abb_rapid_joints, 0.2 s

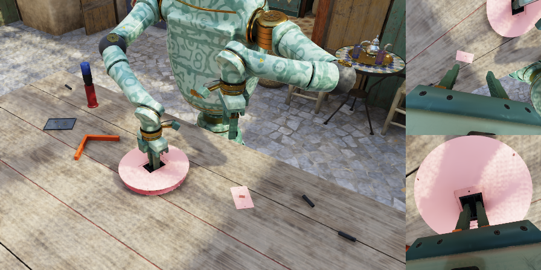R joints 88 -4 -110 67 110 -79 110, 478 58 40, 1 1 -100, 23 97 1, 15. L joints 84 65 -67 122 136 -127 56, 410 298 252, 1 0 -100, -70 -71 -1, 62. Torso joints 307. Base. Camera 1132 703 836, -66 -45 -60, -57 82 1
T_ROB_R: MoveAbsJ [87.5,-4.3,-110.4,66.9,109.7,-79.5,109.5], vmax, fine, tool0;
T_ROB_R: g_MoveTo 15.0;
T_ROB_L: MoveAbsJ [84.4,65.5,-66.6,122.0,135.8,-127.2,55.9], vmax, fine, tool0;
T_ROB_L: g_MoveTo 62.4;
Set_torso [307.1];
Set_base [0.0,0.0,0.0];

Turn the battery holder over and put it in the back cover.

T_ROB_R: MoveAbsJ [87.4,-4.5,-110.7,66.7,109.3,-79.5,109.3], vmax, fine, tool0;
T_ROB_R: g_MoveTo 29.0;
T_ROB_L: MoveAbsJ [84.4,65.5,-66.6,122.0,135.8,-127.1,55.9], vmax, fine, tool0;
Set_base [0.0,-0.1,0.0];
